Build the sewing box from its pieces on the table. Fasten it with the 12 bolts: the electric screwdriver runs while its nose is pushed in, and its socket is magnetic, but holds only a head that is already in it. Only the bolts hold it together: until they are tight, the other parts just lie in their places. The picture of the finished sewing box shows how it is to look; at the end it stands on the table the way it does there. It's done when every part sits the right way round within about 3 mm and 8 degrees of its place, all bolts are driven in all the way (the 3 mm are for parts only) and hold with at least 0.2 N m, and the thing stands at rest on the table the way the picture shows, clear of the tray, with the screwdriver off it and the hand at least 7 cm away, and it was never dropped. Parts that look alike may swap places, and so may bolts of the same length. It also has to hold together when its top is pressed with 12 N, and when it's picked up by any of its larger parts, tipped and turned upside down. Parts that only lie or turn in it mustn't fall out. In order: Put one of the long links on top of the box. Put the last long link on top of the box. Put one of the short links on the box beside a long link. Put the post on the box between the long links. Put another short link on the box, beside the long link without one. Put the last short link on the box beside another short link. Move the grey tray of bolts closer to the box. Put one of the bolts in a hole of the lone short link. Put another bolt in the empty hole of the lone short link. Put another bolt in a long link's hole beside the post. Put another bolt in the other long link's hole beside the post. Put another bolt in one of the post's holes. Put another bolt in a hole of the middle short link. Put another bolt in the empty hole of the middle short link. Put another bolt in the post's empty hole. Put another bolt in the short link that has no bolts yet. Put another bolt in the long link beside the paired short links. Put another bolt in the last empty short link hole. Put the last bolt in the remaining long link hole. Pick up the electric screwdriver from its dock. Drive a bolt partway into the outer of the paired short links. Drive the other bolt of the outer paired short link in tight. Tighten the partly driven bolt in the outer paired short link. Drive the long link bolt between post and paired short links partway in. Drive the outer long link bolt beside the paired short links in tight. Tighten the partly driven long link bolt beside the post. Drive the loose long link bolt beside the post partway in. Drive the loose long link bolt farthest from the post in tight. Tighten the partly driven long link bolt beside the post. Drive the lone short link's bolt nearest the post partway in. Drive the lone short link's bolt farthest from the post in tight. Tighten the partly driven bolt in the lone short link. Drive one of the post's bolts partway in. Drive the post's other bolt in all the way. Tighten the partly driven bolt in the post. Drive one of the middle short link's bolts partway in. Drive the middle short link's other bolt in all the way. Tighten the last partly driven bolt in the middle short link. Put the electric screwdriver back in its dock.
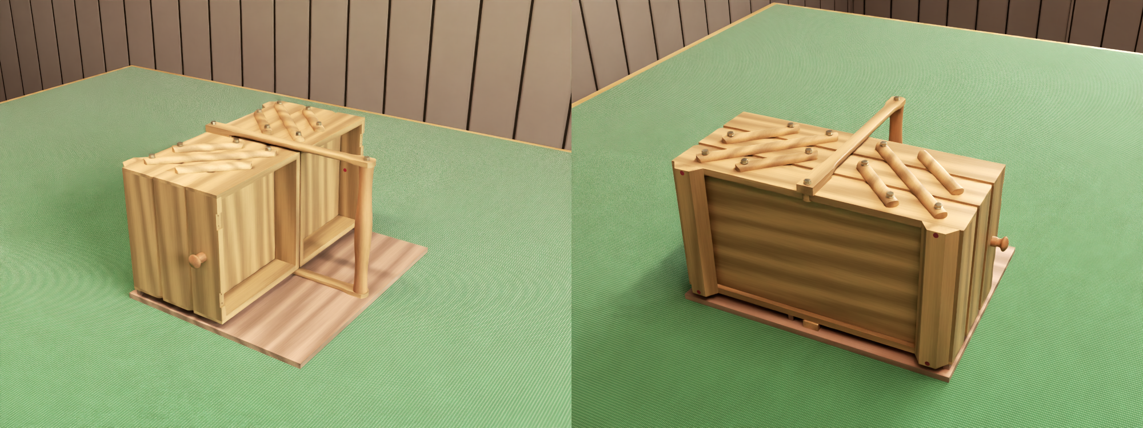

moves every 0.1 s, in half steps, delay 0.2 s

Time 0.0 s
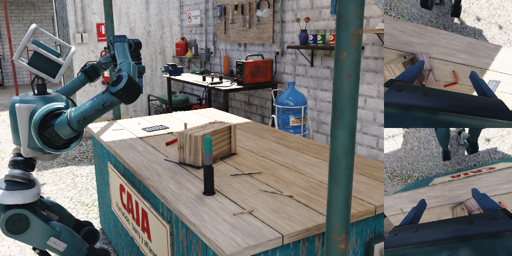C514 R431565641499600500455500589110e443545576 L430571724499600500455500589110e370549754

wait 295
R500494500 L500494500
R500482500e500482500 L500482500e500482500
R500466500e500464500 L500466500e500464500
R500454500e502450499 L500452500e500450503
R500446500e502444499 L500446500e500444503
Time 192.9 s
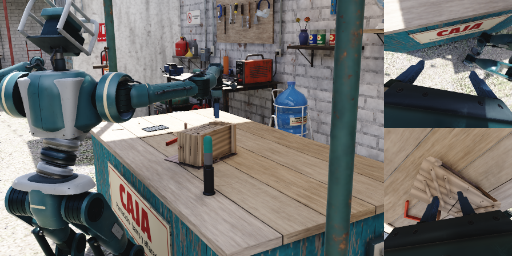C514 R523600709500600499504499400045e504554635 L333584725535594501502500400109e260554677

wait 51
R497500503500498500505
R489500509500494500500
R477502520500488500510
R462502536500480500500
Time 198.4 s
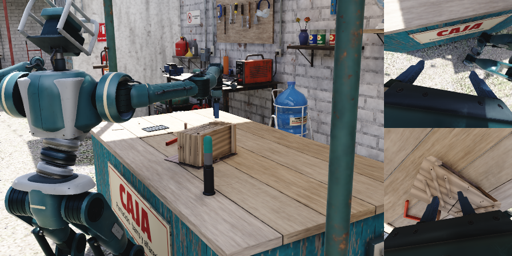C514 R522600709500600499506499400050e504554636 L333584725535594501502500400109e260554677

R450502552500472500509
R442502561500466500500
R439502564499464498508
R441500560499466498500
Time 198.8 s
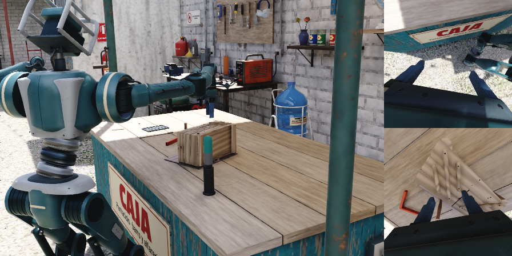C514 R512601719500600499525499403065e498554645 L333584725535594501502500400109e260554677

R450498552500472500503
R465498536503480500500
R480498520503488500500
R491498508500494500500
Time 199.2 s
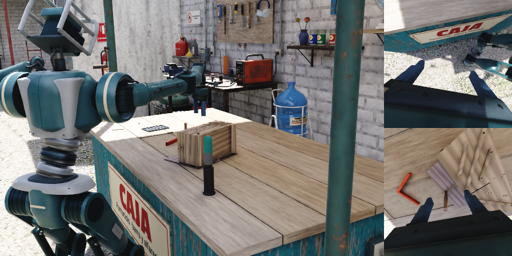C514 R501601729500600499544499410075e489553655 L333584725535594501502500400109e260554677

R497500503
hold
hold
hold
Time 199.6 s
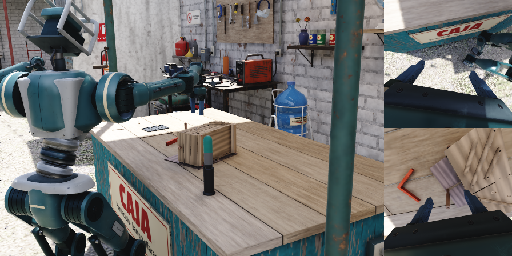C514 R500600730500600499546499411075e488553656 L333584725535594501502500400109e260554677

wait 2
B501501500
B503503500
B507507500
B512512500
B517517500
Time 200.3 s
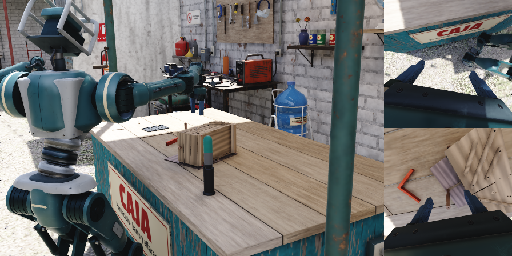C514 R500600731500600499546499411075e487553658 L332584726535594501502500400109e260554679

B521521500
B525524500
B528528500
B531531500
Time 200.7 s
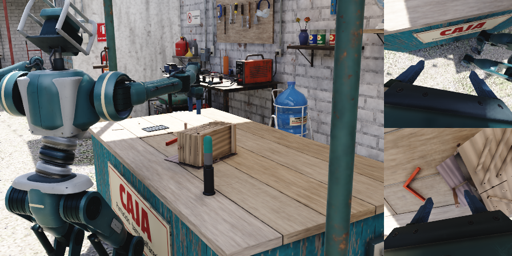C514 R495600740500600499546499411075e482553668 L328584735535594501502500400109e254554689

B533533500
B535535500
B537537500
B539539500
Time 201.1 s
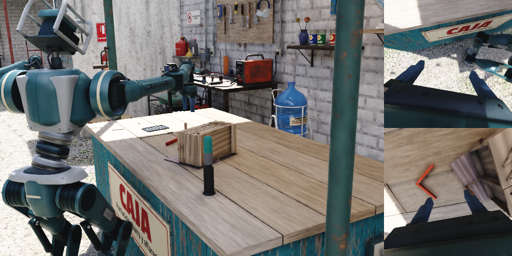C514 R487600757500600499546499411075e474553686 L319584752535594501502500400109e246554706

B540540500
B539540500
B539539500
B539538500
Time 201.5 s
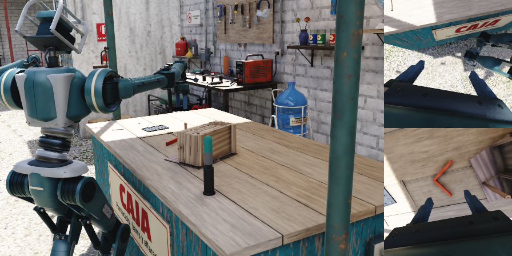C514 R477600778500600499546499411075e463553707 L309584773535594501502500400109e236554727

B538537500
B536536500
B533534500
B531531500
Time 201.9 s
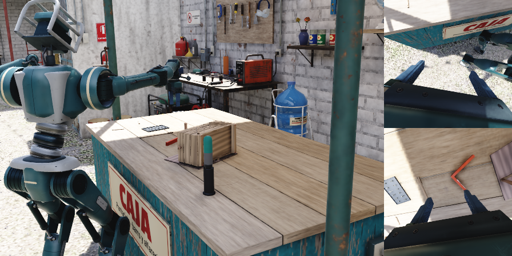C514 R467601799500600499546499411075e454553727 L299584793535594501502500400109e226554747

B528528500
B524524500
B521521500
B517516500
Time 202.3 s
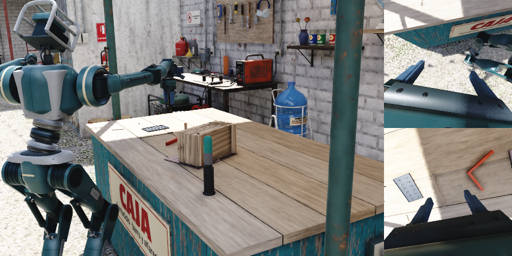C514 R459601815500600499546499411075e446553742 L291584809535594501502500400109e218554763

B513512500
B508508500
B503504500
hold
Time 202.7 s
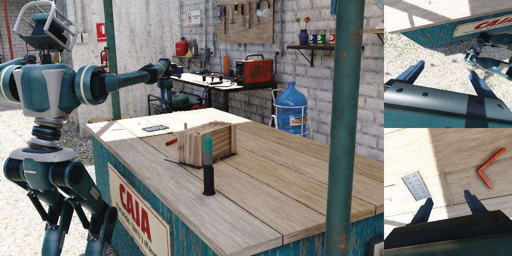C514 R455601823500600499546499411075e443553749 L288584818535594501502500400109e215554770

hold
hold
hold
hold
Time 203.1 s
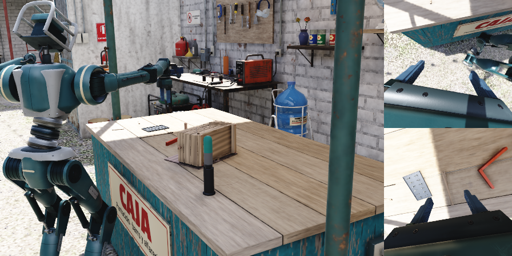C514 R455600823500600499546499411075e443553749 L287584818535594501502500400109e215554770

hold
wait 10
R500506500
R500514503
R500530503
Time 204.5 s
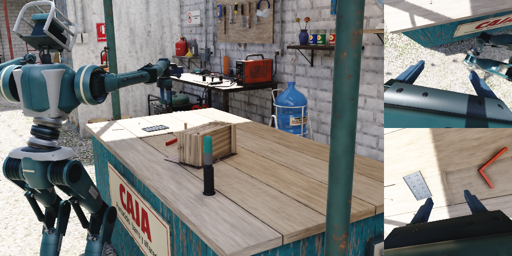C514 R455601823500600499546499411075e443553749 L287584818535594501502500400109e215554770

R500546503
R500554503
R501552504
R500540503
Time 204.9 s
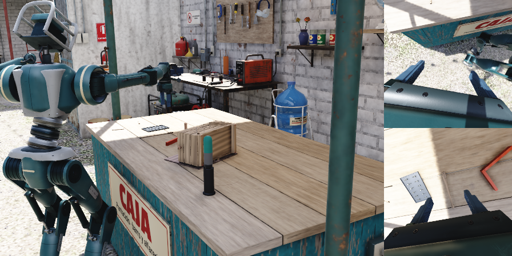C514 R455609824500600499546499411075e442557750 L287584818535594501502500400109e215554770

R501526502
R501514502
hold
hold
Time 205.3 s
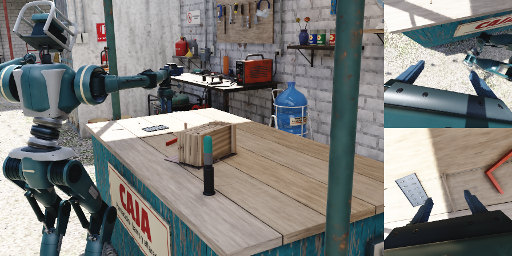C514 R455615824500600499546499411075e441560750 L287584818535594501502500400109e215554770

hold
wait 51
R500500500500500500496
R496504498
R489514496500500500489
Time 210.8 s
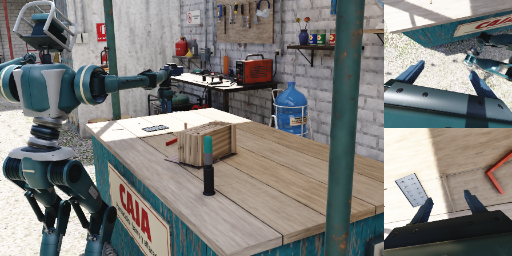C514 R455615824500600499546499411072e441560750 L287584818535594501502500400109e215554770

R481530493
R472550490500500500485
R467564486
R461570486500498500484
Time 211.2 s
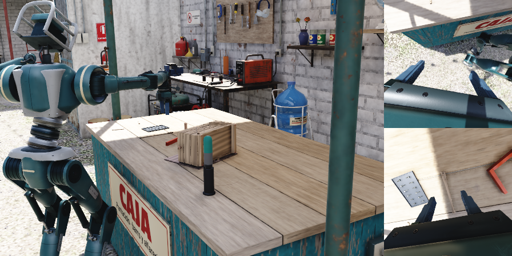C514 R451621823500600499546499411052e443563748 L287584818535594501502500400109e215554770

R458572486
R458572486500498500491
R463566488
R472554492
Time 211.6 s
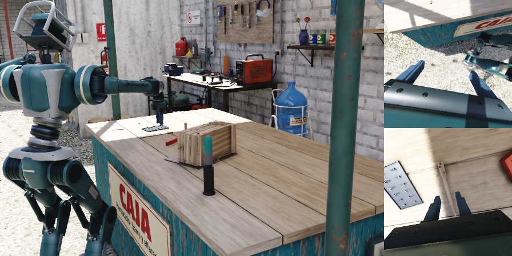C514 R443636820501600499547499412030e445570745 L287584818535594501502500400109e215554770

R482542495
R492532497
R497528497
R500524500500500500503
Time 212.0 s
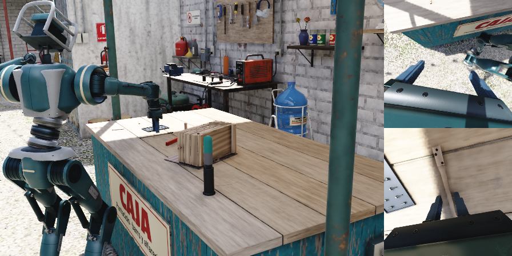C514 R439646819501600499547499412030e444575745 L287584818535594501502500400109e215554770

R502518499
R502508499500500500495
hold
R500502500500500500467
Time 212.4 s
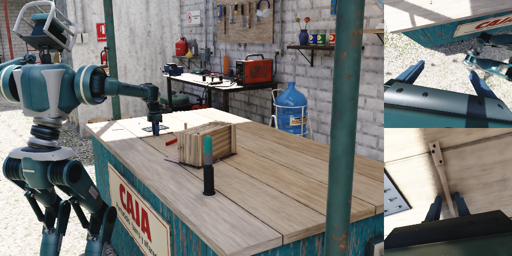C514 R438649819501600499547499412033e443576745 L287584818535594501502500400109e215554770

hold
R502502499
hold
hold
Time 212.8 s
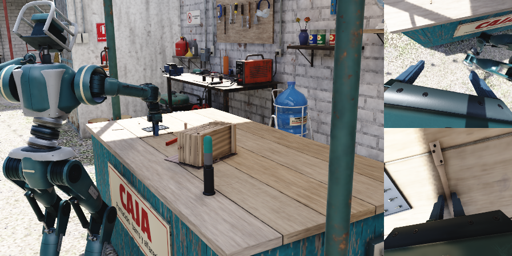C514 R438649819501600499548499412012e443576745 L287584818535594501502500400109e215554770

hold
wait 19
R502500499
R502490499 L506500500500500497500
R499474498500496500500 L508498501500502494500
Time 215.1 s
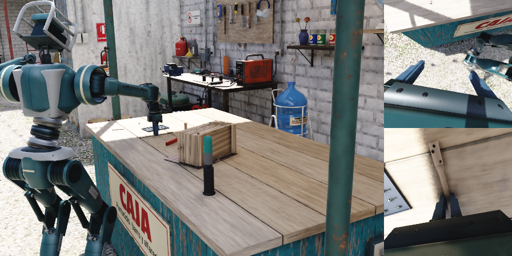C514 R439649819501600499548499412011e443576745 L287584818535594501502500400109e215554770

R492452499502488499500 L511498501499502493500
R486442496502478499500 L513496499501502492495
R482452497502470496500 L518494500501504489500
R479468497502466496500 L524492500500504484496
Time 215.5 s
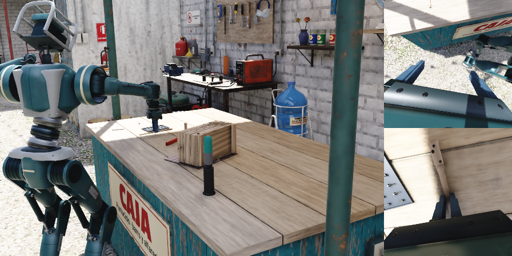C514 R437641818502600500555499416011e446572744 L289584818540592500501500400104e215554770

R477478498505462496500 L527492500500504482500
R479480497505462496500 L527492498500504482497
R478480496505462496500 L527494498501506483500
R476480497503462497500 L526494499500506482496
